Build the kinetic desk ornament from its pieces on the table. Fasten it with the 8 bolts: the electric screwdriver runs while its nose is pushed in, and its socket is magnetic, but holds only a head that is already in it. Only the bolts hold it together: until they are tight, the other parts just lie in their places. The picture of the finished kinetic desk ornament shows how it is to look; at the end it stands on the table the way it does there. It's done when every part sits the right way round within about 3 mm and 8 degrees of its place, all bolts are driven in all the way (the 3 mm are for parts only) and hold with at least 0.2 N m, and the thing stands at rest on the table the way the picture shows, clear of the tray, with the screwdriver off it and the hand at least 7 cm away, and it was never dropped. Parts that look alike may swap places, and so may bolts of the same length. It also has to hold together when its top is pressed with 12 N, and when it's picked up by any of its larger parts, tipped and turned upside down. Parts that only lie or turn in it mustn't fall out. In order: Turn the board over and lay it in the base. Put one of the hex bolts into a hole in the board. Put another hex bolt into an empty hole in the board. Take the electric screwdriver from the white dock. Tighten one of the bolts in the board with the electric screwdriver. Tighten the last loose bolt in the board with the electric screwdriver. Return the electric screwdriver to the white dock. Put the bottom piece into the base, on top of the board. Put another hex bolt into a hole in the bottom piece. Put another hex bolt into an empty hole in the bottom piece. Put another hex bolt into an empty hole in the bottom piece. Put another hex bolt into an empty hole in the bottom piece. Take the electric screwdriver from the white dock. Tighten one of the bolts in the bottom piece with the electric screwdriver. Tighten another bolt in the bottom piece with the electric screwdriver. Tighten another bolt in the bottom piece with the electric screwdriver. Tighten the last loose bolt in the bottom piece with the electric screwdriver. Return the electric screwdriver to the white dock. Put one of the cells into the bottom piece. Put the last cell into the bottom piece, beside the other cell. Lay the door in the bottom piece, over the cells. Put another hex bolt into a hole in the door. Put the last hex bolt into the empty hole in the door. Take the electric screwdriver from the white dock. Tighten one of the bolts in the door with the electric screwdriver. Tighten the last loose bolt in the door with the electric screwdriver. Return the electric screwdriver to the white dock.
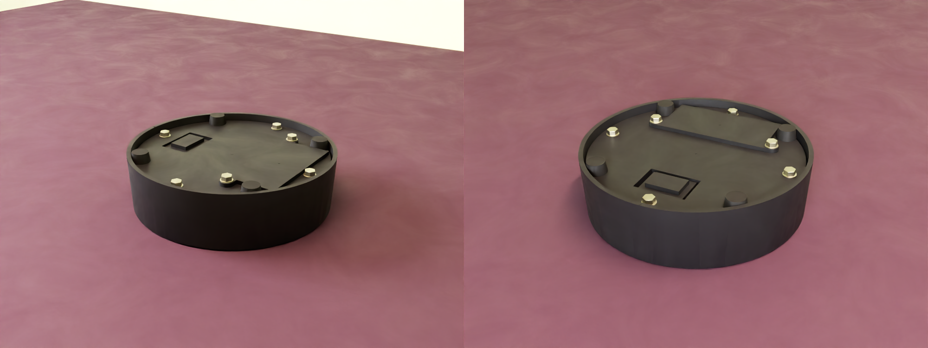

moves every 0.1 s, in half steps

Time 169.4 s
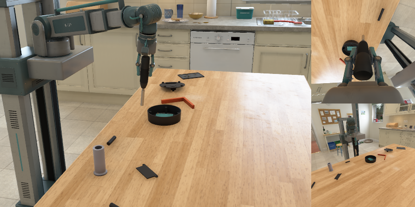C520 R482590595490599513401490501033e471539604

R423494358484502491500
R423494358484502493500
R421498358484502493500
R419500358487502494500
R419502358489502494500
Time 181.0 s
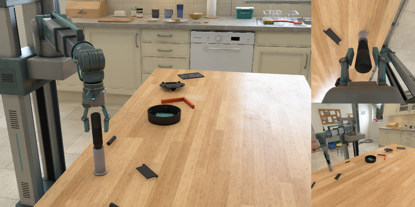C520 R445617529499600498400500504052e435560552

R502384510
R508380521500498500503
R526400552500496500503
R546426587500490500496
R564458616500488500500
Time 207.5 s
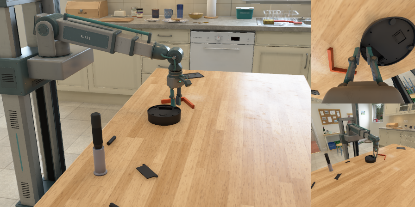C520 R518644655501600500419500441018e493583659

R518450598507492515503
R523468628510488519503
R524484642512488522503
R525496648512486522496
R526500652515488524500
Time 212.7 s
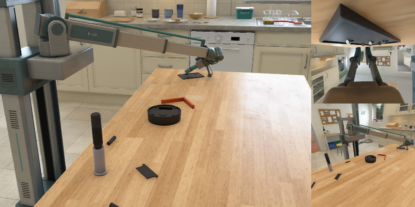C520 R547654823424555536457500410013e569617790

R500518498
R500516498
R498510498
hold
hold
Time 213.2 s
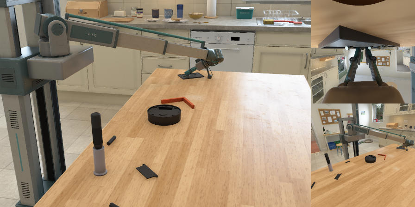C520 R547656822424555535458500409013e569619790

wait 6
R500500500500500500487
hold
hold
hold
hold
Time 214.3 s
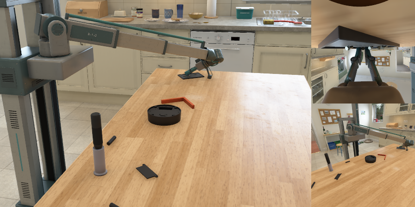C520 R547656822424555535458500409008e569619790

hold
R500498500
R500494500
R500484502
R500474502
R500472502
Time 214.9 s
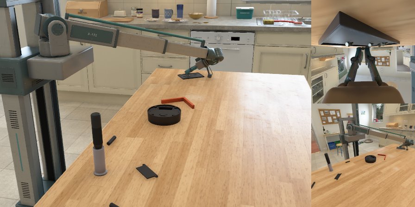C520 R547654822424555535458500409008e569618790

R500478500
hold
hold
hold
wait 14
R498492498
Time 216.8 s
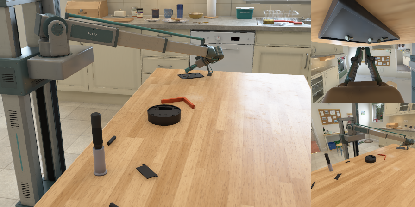C520 R547652822424555535458500409008e569615790

R497472494500500498500
R494448477499500496500
R490428445496500489500
R485420409495500483500
R482430381492498477500
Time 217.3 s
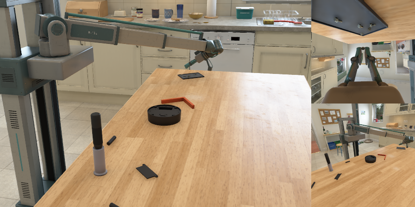C520 R545642814427560534458501409008e566605785

R477446364491498475500
R475464354489496474500
R472480349489496472500
R472490345488496470500
R473496340488496470500
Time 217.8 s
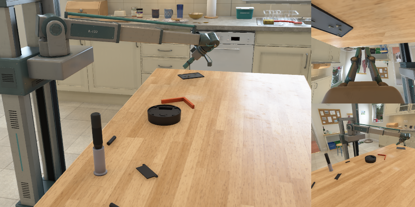C520 R540636787439574529460502409008e554591762

R475500340486496470500
R477500340487496472500
R477502342487496472500
R477502342486496470500
R479504341486496470500
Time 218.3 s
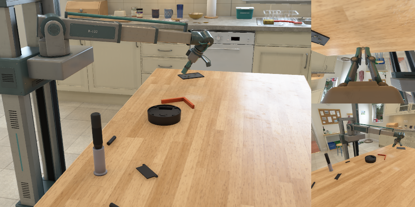C520 R536636756454586521462503408008e540584738

R479502341486496470500
R477500340486496470500
R473498340486496470500
R469498343486496470500
R470498345486496470500
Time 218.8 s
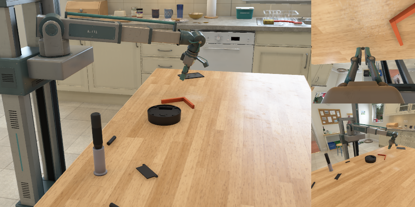C520 R531636727471595513465502406008e525579716

R472500347487496472500
R474500346487496472500
R475500344487496472500
R477500342486496470500
R477500340486496470500
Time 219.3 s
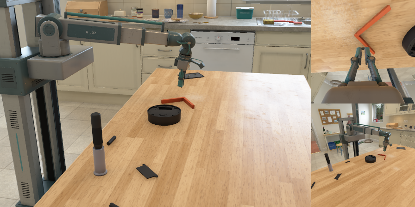C520 R526636697489599505467501406008e510577694

R474500338484496470500
R474500338484496470500
R474500338484496470500
R475500340485496472500
R474502344485496472500
